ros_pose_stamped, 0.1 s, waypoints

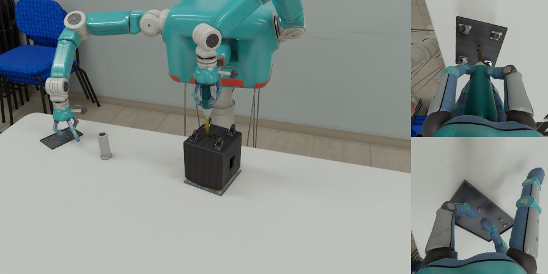R 308 -597 786, 1 -1 -100, 82 -57 1, 11, tips 0 -13 111, 92 0 112, 0 12 111, -93 0 111. L 447 29 1069, 1 0 -100, 79 62 1, 26, tips 0 20 122, 20 0 122, 0 -20 122, -21 0 122. Base. Camera 1589 264 1693, -82 -17 -55, -20 98 -1
right_pose: {position: {x: 0.3081, y: -0.5969, z: 0.7863}, orientation: {x: 0.887, y: 0.462, z: 0.002, w: 0.005}}
right_gripper: {position: 0.0113}
right_thumb: {thumb_x: 0.0000, thumb_y: -0.0125, thumb_z: 0.1107}
right_index: {index_x: 0.0922, index_y: 0.0000, index_z: 0.1120}
right_middle: {middle_x: 0.0000, middle_y: 0.0121, middle_z: 0.1107}
right_ring: {ring_x: -0.0931, ring_y: 0.0000, ring_z: 0.1113}
left_pose: {position: {x: 0.4467, y: 0.0292, z: 1.0690}, orientation: {x: 0.438, y: 0.899, z: 0.001, w: 0.003}}
left_gripper: {position: 0.0261}
left_thumb: {thumb_x: 0.0000, thumb_y: 0.0197, thumb_z: 0.1218}
left_index: {index_x: 0.0197, index_y: 0.0000, index_z: 0.1221}
left_middle: {middle_x: 0.0000, middle_y: -0.0198, middle_z: 0.1222}
left_ring: {ring_x: -0.0209, ring_y: 0.0000, ring_z: 0.1216}
base: {forward: 0.0000, left: 0.0000, turn_left: 0.000}

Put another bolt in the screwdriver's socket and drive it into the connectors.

right_pose: {position: {x: 0.3082, y: -0.5969, z: 0.7868}, orientation: {x: 0.887, y: 0.463, z: 0.001, w: 0.005}}
right_gripper: {position: 0.0118}
right_thumb: {thumb_x: 0.0000, thumb_y: -0.0127, thumb_z: 0.1107}
right_index: {index_x: 0.0959, index_y: 0.0000, index_z: 0.1084}
right_middle: {middle_x: 0.0000, middle_y: 0.0129, middle_z: 0.1108}
right_ring: {ring_x: -0.0955, ring_y: 0.0000, ring_z: 0.1089}
left_pose: {position: {x: 0.4462, y: 0.0299, z: 1.0643}, orientation: {x: 0.438, y: 0.899, z: 0.002, w: 0.001}}
left_gripper: {position: 0.0113}
left_thumb: {thumb_x: 0.0000, thumb_y: -0.0113, thumb_z: 0.0998}
left_index: {index_x: -0.0223, index_y: 0.0040, index_z: 0.0857}
left_middle: {middle_x: 0.0020, middle_y: 0.0193, middle_z: 0.0907}
left_ring: {ring_x: 0.0191, ring_y: 0.0040, ring_z: 0.0877}
base: {forward: -0.0010, left: -0.0001, turn_left: 0.000}
